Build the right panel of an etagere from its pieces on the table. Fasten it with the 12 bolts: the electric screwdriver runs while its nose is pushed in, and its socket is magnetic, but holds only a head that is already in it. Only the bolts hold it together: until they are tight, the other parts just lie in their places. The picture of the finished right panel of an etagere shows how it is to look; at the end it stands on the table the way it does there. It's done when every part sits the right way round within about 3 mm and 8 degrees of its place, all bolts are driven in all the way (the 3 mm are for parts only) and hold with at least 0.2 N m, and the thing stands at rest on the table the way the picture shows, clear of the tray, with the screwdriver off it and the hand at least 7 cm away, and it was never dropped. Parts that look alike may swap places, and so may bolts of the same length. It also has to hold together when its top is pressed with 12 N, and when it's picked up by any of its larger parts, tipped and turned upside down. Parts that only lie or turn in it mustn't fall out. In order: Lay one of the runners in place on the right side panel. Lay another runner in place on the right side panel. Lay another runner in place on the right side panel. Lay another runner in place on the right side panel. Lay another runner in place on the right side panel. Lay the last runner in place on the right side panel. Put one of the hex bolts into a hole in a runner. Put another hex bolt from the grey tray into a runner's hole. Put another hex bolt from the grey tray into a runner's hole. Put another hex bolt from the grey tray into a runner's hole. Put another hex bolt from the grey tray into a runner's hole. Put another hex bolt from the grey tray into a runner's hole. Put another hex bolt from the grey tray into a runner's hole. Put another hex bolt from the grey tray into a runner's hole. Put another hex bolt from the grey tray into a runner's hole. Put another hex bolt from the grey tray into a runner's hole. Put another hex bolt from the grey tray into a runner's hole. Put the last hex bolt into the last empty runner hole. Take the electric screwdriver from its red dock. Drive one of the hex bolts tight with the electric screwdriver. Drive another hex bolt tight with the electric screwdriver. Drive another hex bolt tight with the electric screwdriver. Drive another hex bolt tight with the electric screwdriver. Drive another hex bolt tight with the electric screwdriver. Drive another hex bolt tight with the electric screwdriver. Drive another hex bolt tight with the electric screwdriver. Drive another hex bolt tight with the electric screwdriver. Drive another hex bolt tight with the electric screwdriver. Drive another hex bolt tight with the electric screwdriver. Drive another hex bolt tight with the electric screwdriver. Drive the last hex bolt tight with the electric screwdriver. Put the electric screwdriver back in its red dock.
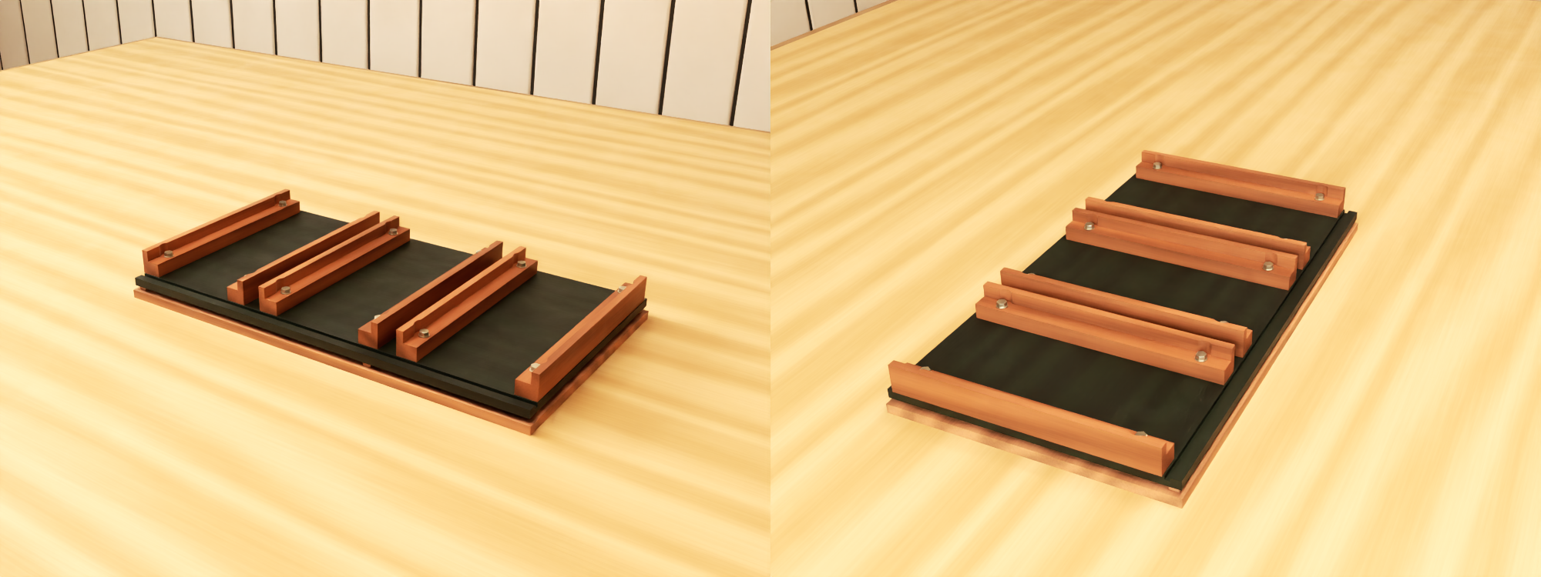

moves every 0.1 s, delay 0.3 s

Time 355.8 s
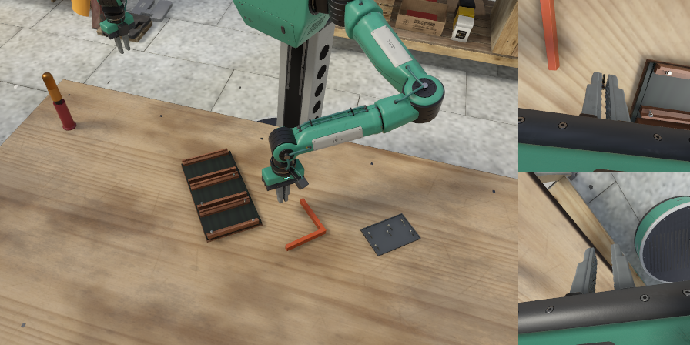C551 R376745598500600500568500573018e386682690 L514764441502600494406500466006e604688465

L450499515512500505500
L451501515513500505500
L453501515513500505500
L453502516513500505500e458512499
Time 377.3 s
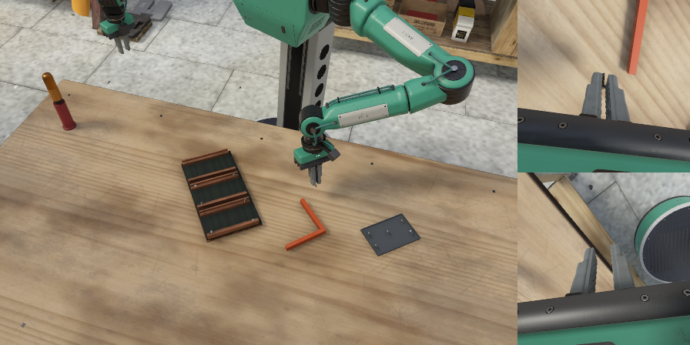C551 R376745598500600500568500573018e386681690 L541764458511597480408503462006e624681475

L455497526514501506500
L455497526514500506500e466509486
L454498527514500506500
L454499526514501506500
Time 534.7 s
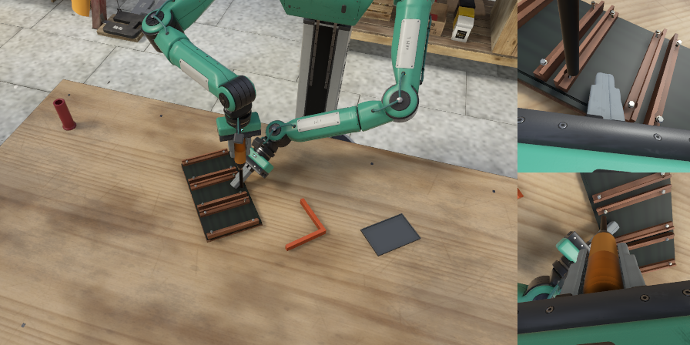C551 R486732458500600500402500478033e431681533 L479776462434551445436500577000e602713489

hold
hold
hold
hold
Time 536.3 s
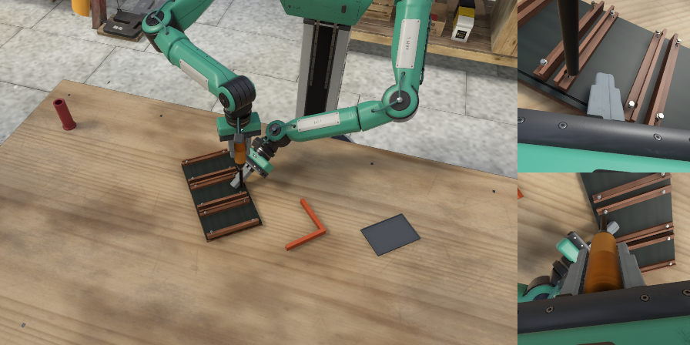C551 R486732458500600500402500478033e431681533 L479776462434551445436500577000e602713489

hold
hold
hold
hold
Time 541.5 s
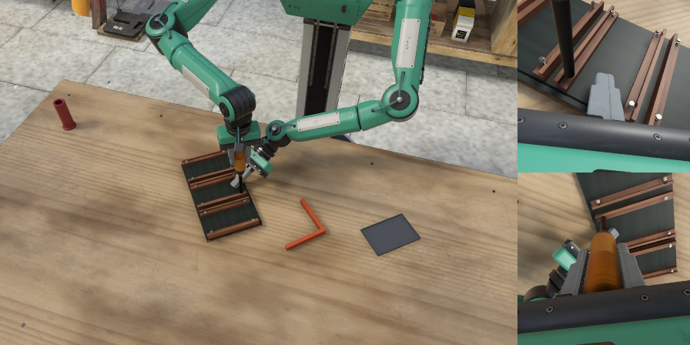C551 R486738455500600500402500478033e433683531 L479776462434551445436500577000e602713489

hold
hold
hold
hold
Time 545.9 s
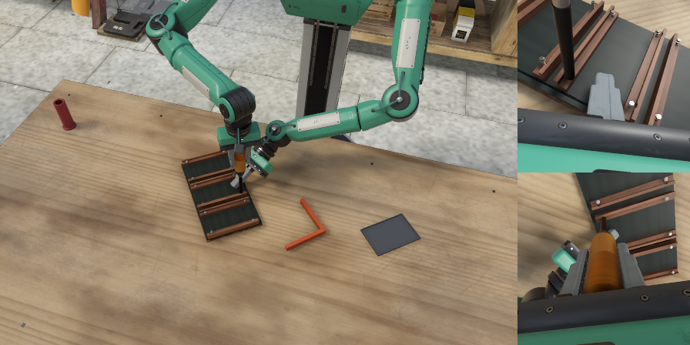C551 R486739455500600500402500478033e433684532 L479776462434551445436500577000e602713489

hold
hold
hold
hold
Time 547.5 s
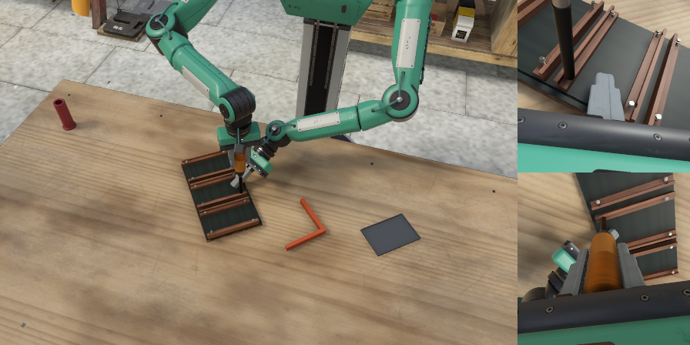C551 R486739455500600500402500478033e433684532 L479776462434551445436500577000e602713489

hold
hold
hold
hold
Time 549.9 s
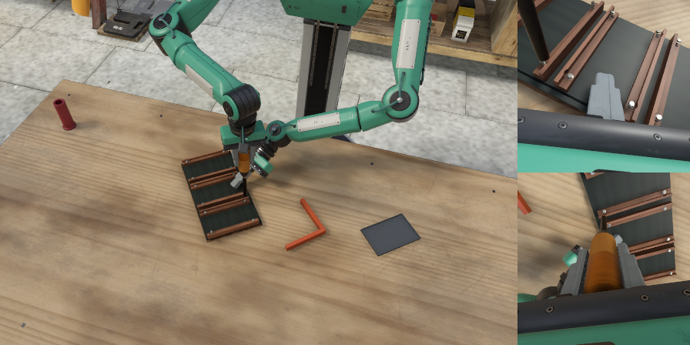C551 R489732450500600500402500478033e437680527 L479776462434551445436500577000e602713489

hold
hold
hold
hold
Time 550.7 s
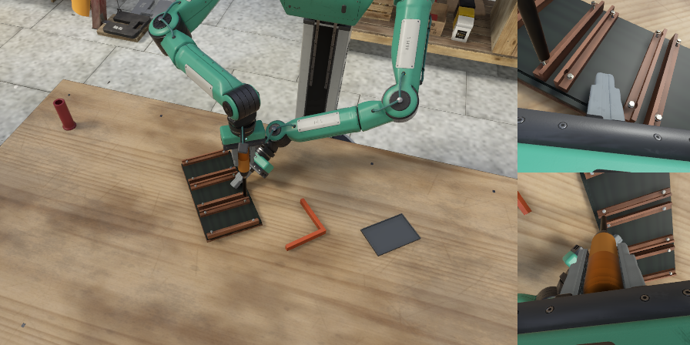C551 R489732450500600499402500478033e437680527 L479776462434551445436500577000e602713489

hold
hold
hold
hold
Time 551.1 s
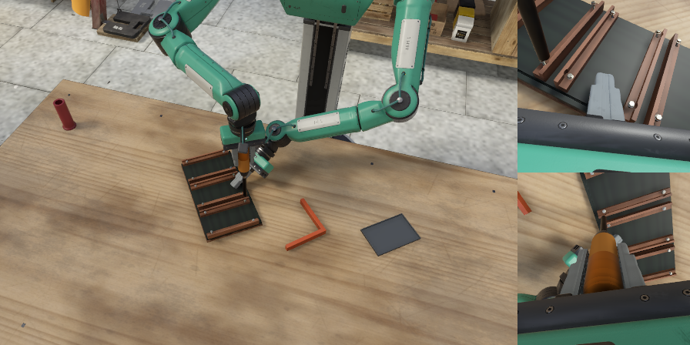C551 R489732450500600500402500478033e437680527 L479776462434551445436500577000e602713489

hold
hold
hold
hold
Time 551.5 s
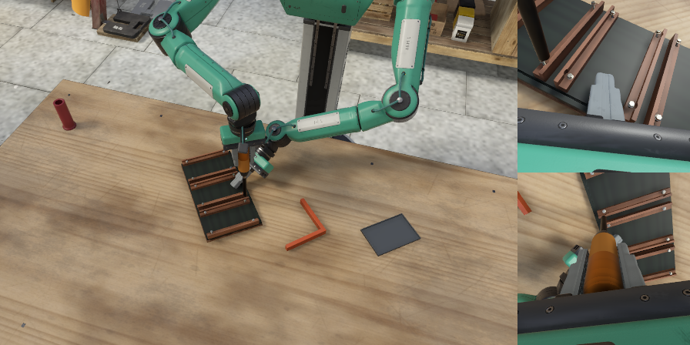C551 R489732450500600499402500478033e437680527 L479776462434551445436500577000e602713489

hold
hold
hold
hold
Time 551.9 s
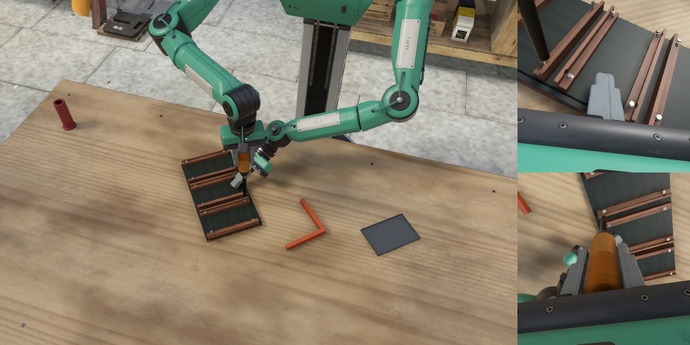C551 R489732450500600499402500478033e437680527 L479776462434551445436500577000e602713489

hold
hold
hold
hold
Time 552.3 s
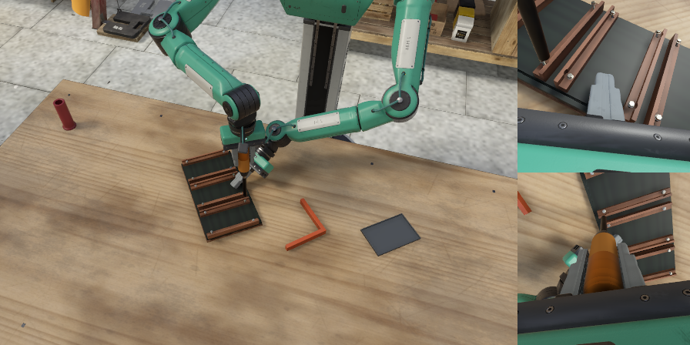C551 R489732450500600500402500478033e437680527 L479776462434551445436500577000e602713489

hold
hold
hold
hold
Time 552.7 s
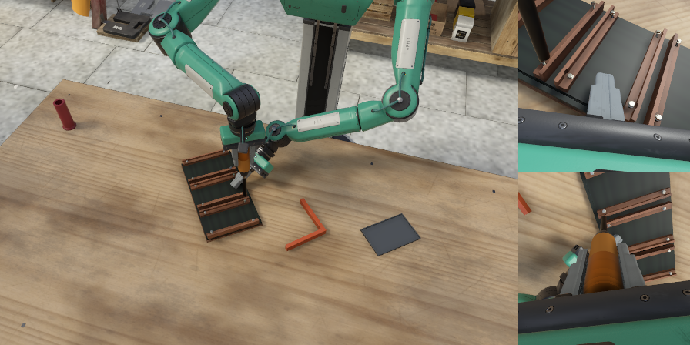C551 R489732450500600500402500478033e437680527 L479776462434551445436500577000e602713489

hold
hold
hold
hold
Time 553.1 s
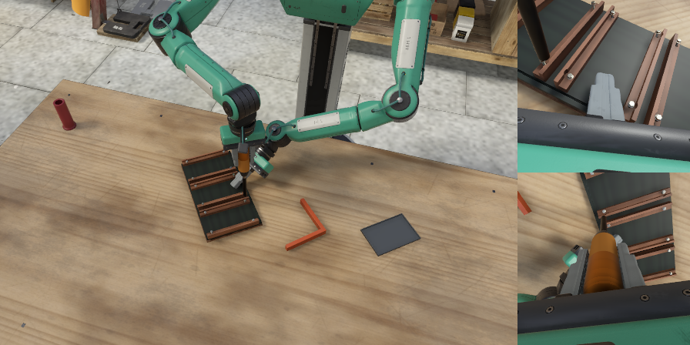C551 R489732450500600499402500478033e437680527 L479776462434551445436500577000e602713489

hold
hold
hold
hold
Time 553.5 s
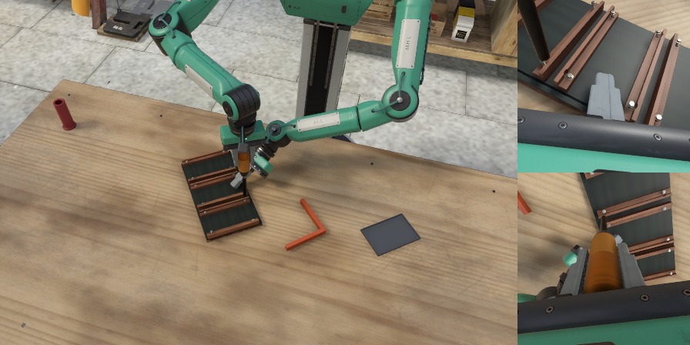C551 R489732450500600499402500478033e437680527 L479776462434551445436500577000e602713489

hold
hold
R500499499
R500502496
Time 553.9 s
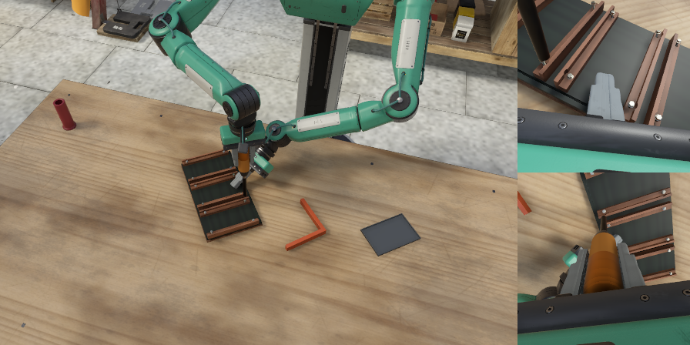C551 R489732450500600499402500478033e437680527 L479776462434551445436500577000e602713489

R500504492
R500504494
R500503497
R500503500
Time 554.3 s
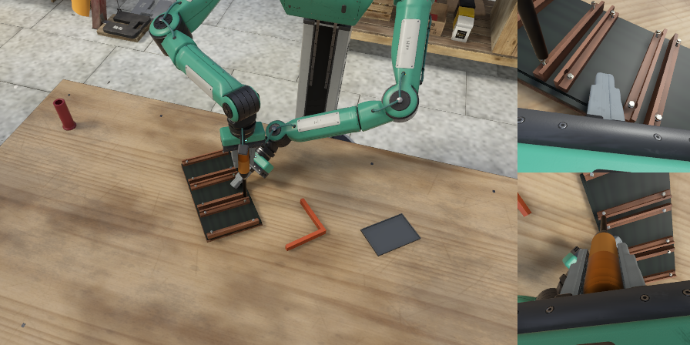C551 R489733448500600500402500478033e438680527 L479776462434551445436500577000e602713489

R500502501
R500502501
R500502501
R500501502
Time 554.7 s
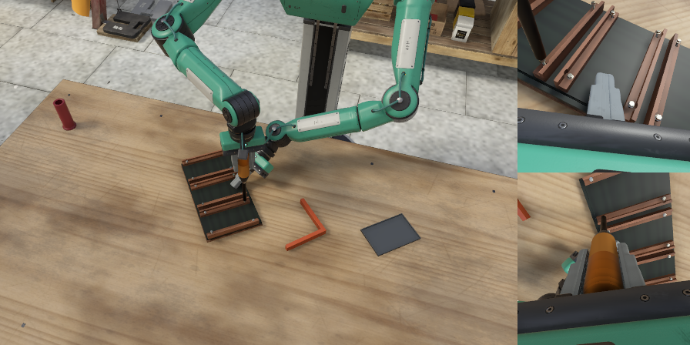C551 R489735447500600499402500478033e439681526 L479776462434551445436500577000e602713489

hold
R500500501
hold
hold
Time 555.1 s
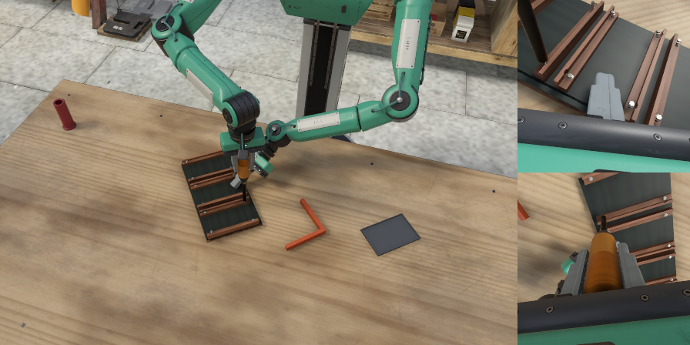C551 R489736447500600499402500478033e439681526 L479776462434551445436500577000e602713489

hold
hold
hold
hold
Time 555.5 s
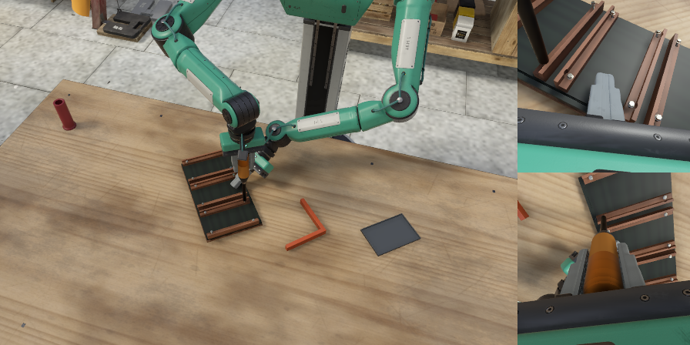C551 R489736447500600500402500478033e439681526 L479776462434551445436500577000e602713489

R501499500
hold
R501500500
R500502500
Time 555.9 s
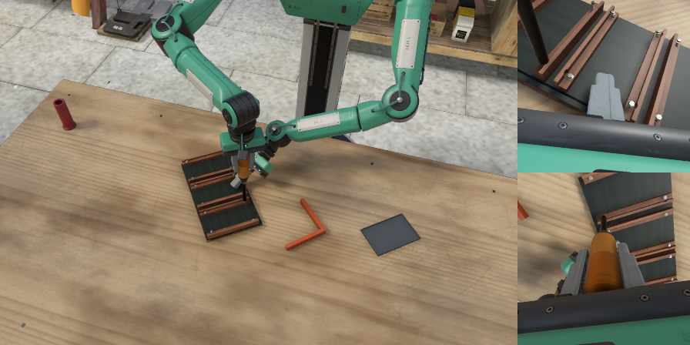C551 R489736447500600500402500478033e439681526 L479776462434551445436500577000e602713489

R500503501
R500504501
R501505500
R501505500
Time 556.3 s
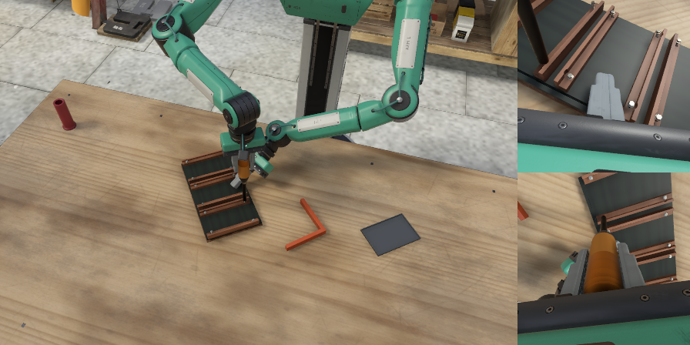C551 R489737447500600500402500478033e439681526 L479776462434551445436500577000e602713489

R500505500
R500505500
R500505500
R500505500
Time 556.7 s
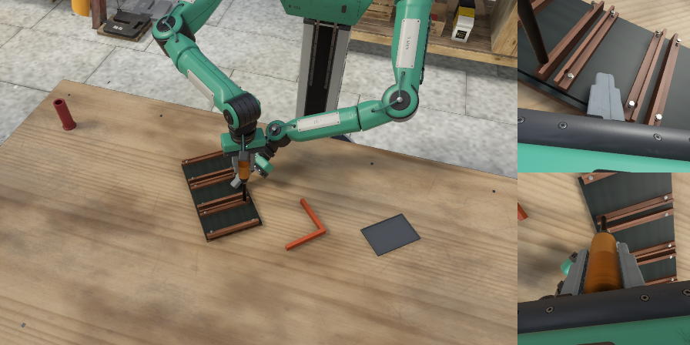C551 R489737447500600500402500478033e439682526 L479776462434551445436500577000e602713489

R500505500
hold
hold
hold
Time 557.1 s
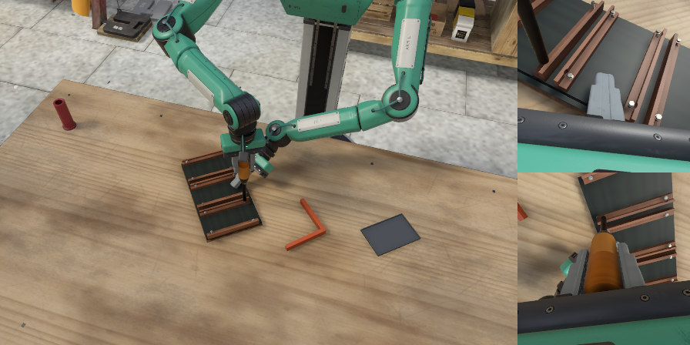C551 R489737447500600500402500478033e439682526 L479776462434551445436500577000e602713489

hold
hold
hold
R501505500
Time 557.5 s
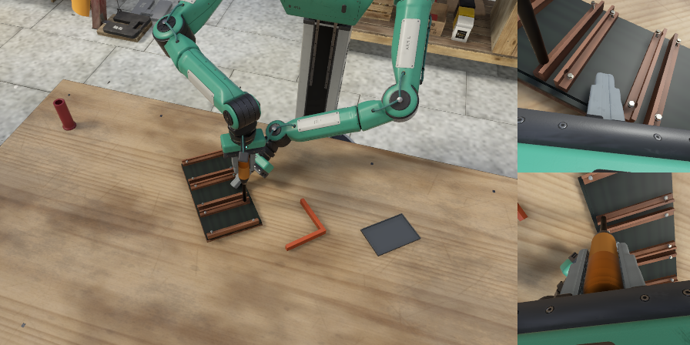C551 R489738447500600500402500478033e440682526 L479776462434551445436500577000e602713489

hold
hold
R500505500
hold
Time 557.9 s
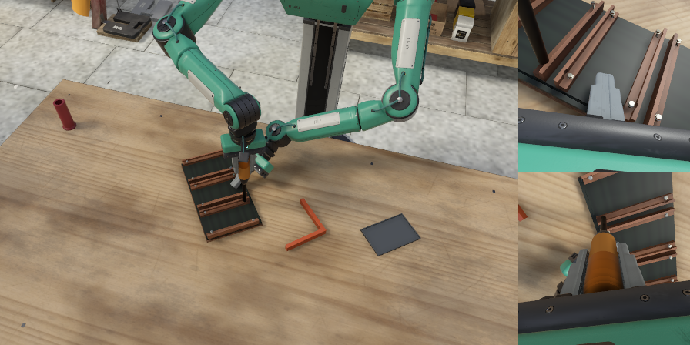C551 R489738447499600500402500478033e440682526 L479776462434551445436500577000e602713489

hold
hold
R501505501
hold
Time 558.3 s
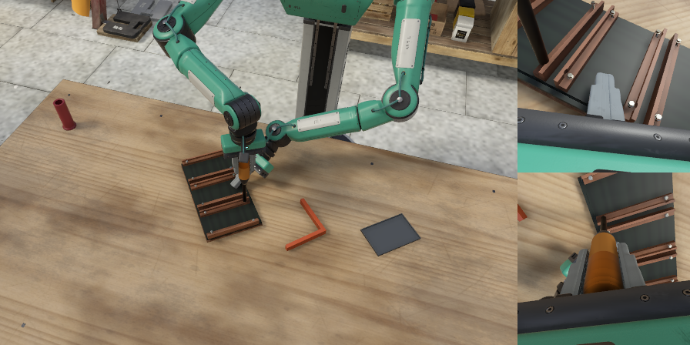C551 R489738447500600500402500478033e440682526 L479776462434551445436500577000e602713489

hold
R500505500
hold
hold
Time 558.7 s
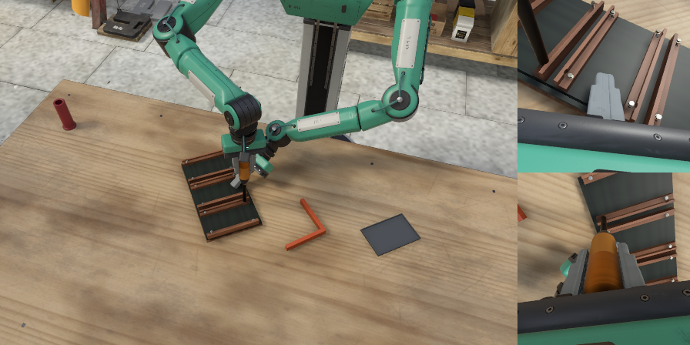C551 R489738447499600500402499478033e440682526 L479776462434551445436500577000e602713489

hold
hold
R500505501
hold
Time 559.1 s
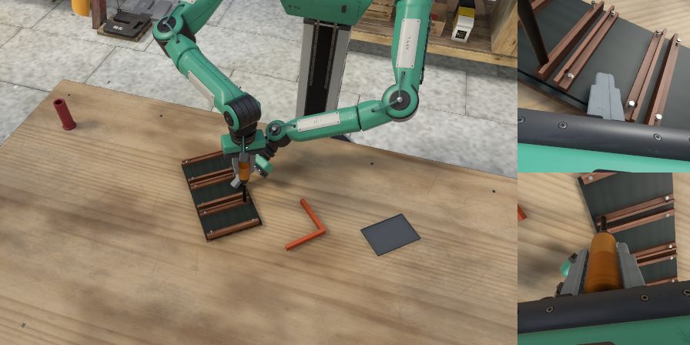C551 R489738447499600500402499478033e440682526 L479776462434551445436500577000e602713489

hold
hold
R500505500
hold
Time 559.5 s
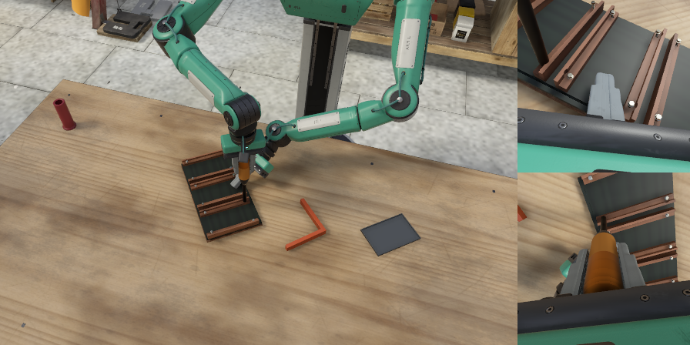C551 R489739448500600500402500478033e439682526 L479776462434551445436500577000e602713489

hold
hold
hold
R500505500
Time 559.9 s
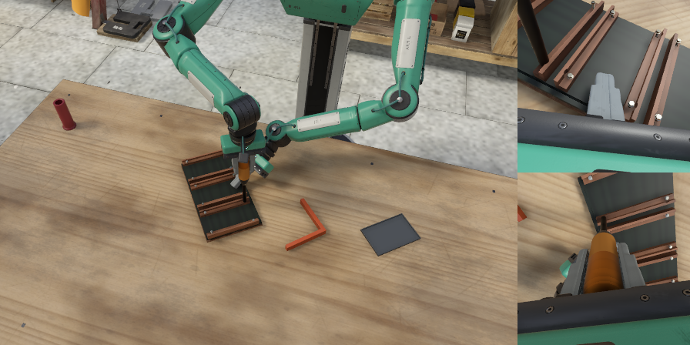C551 R489739447500600500402500478033e440682526 L479776462434551445436500577000e602713489

hold
hold
hold
hold
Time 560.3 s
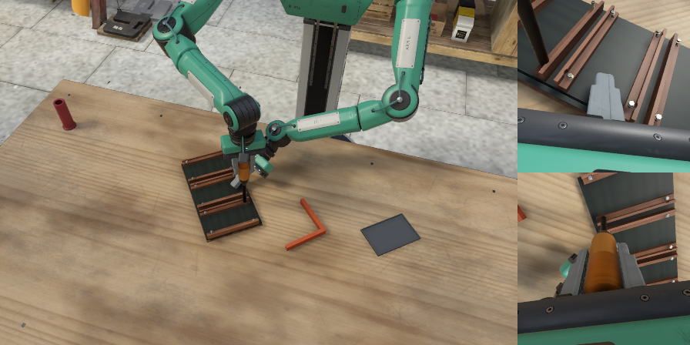C551 R489739447500600500402500478033e440682526 L479776462434551445436500577000e602713489

hold
hold
hold
hold
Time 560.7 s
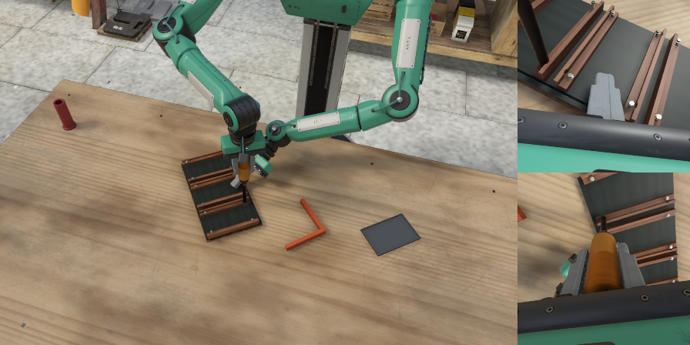C551 R489739447500600500402500478033e440682526 L479776462434551445436500577000e602713489

hold
hold
hold
hold
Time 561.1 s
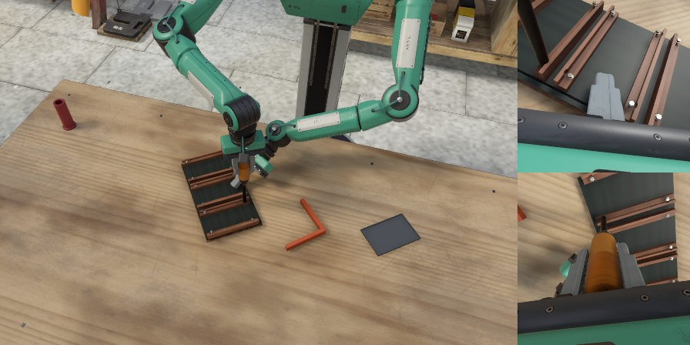C551 R489739447500600500402500478033e440682526 L479776462434551445436500577000e602713489

R501505501
hold
R500502500
R500499500
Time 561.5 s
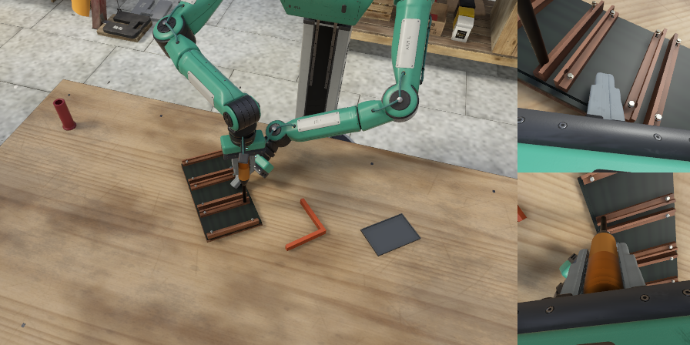C551 R489739447500600500402500478033e440682526 L479776462434551445436500577000e602713489

R500495500
R501491500
R501487498
R503485494
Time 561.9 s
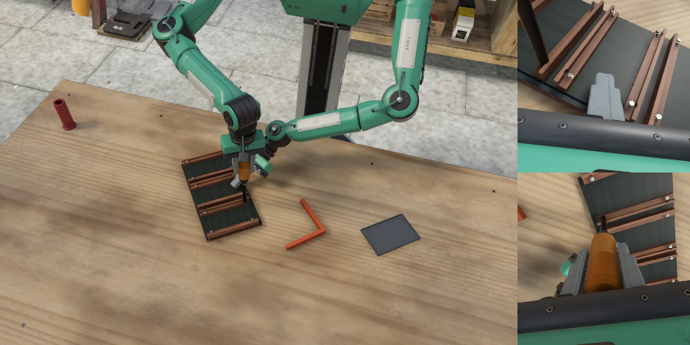C551 R489738447500600500402500478033e440682526 L479776462434551445436500577000e602713489

R507489485 L503509501
R512492475 L503510501
R513495471
R511497475
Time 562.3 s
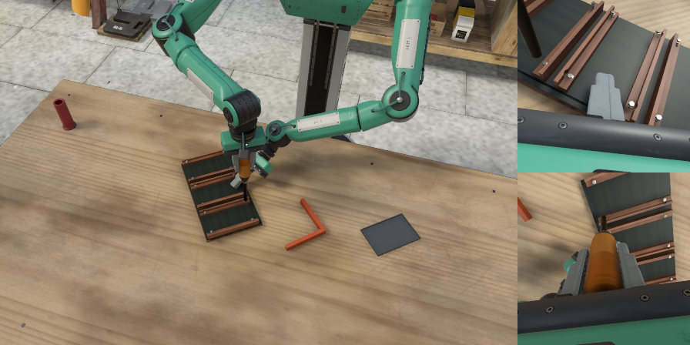C551 R490734445500600500402500478033e440680525 L479776462434551445436500577000e602713489

R508498482
R505500489
hold
hold
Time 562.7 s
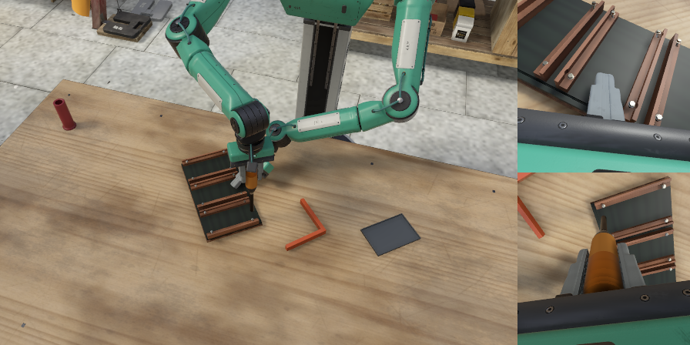C551 R494732435500600500402500478033e450677518 L480776462434551445436500577000e602713489

hold
hold
hold
hold
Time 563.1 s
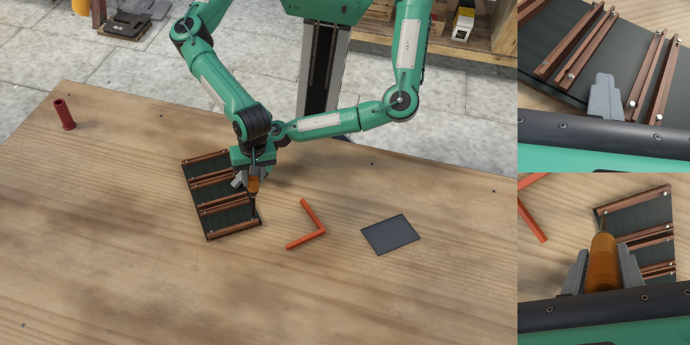C551 R496733432500600499402500478033e454676516 L480776462434551445436500577000e602713489

hold
hold
hold
hold
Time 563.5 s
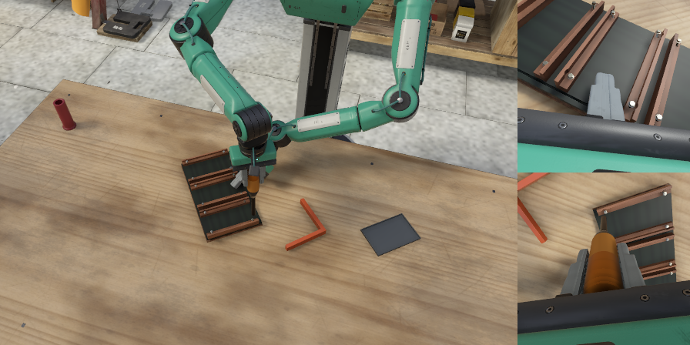C551 R496733432500600499402500478033e454676516 L480776462434551445436500577000e602713489

hold
hold
hold
hold
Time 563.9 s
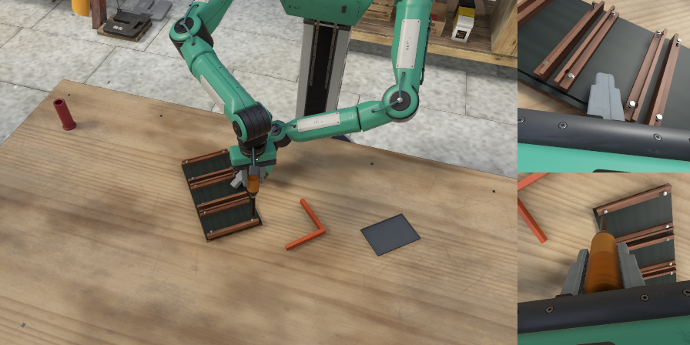C551 R496733432500600499402500478033e454676516 L480776462434551445436500577000e602713489

hold
hold
hold
hold
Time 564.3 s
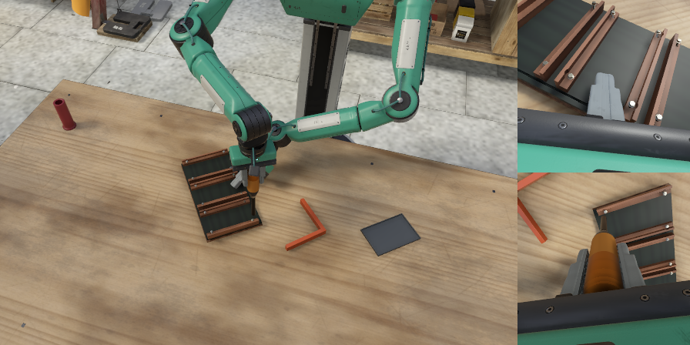C551 R496733432500600499402500478033e454676516 L480776462434551445436500577000e602713489

hold
hold
hold
hold
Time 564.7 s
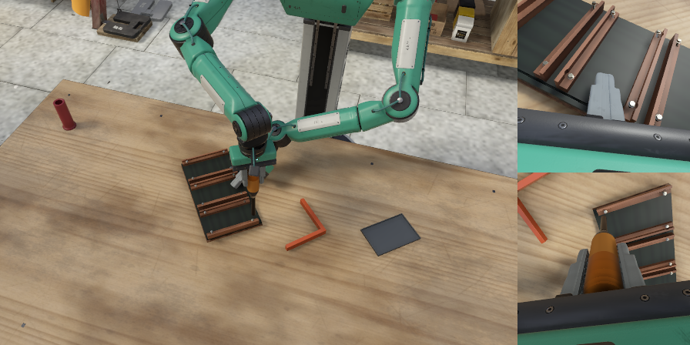C551 R496733432500600499402500478033e454676516 L480776462434551445436500577000e602713489

hold
hold
hold
hold
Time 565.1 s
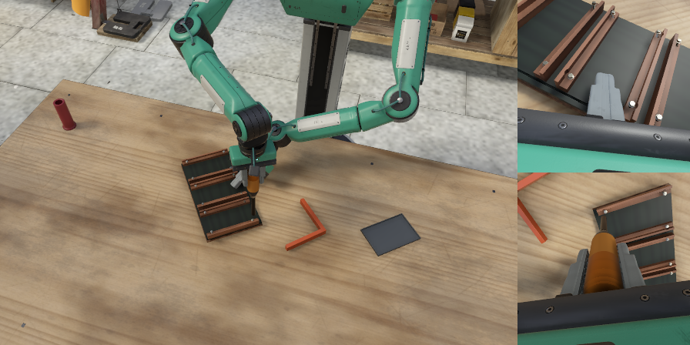C551 R496733432500600499402500478033e454676516 L480776462434551445436500577000e602713489

hold
hold
hold
hold
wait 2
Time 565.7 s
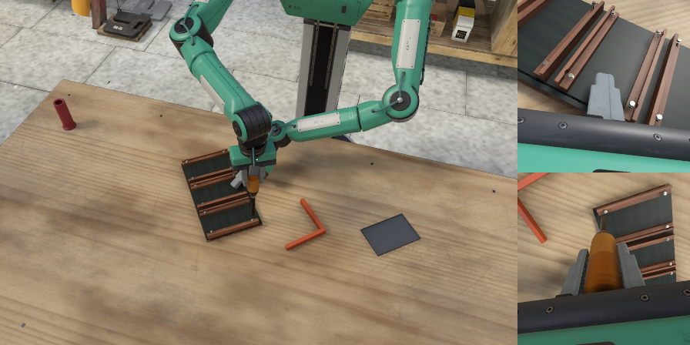C551 R496733432500600499402500478033e454676516 L480776462434551445436500577000e602713489

hold
hold
hold
hold
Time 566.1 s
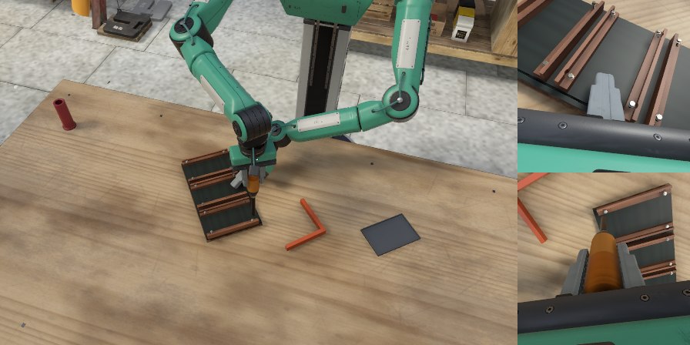C551 R496733432500600499402500478033e454676516 L480776462434551445436500577000e602713489

hold
hold
R499500498
R498502494
